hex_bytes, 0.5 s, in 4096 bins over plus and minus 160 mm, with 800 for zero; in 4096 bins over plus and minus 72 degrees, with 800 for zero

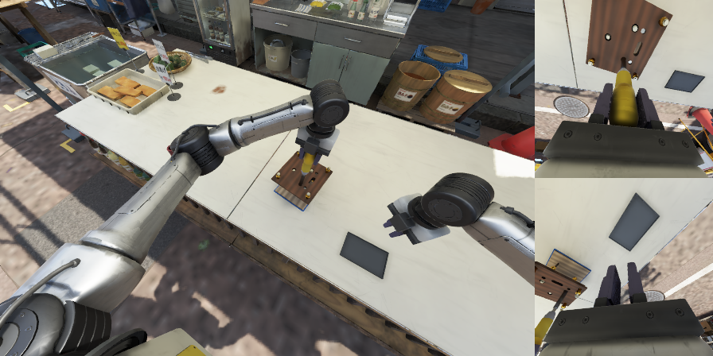R 331 459 134, 0 100 0, 26 0 -97, 15. L 128 414 338, -1 100 0, 87 1 -50, 34. Base. Head 30 58. Camera 687, 0 85 53, 100 0 0

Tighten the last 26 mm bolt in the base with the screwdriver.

800800800800800800D70AB286D62D800800800FF1800800800800800
